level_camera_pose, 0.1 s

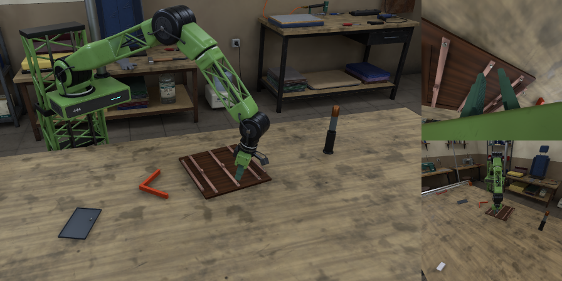R 104 823 1133, -20 98 7, -35 0 -94, 26. Base. Camera 874, 0 50 87, 100 1 0
R526706533480598507465500406026 B500500500

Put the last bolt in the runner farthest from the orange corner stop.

R526697533
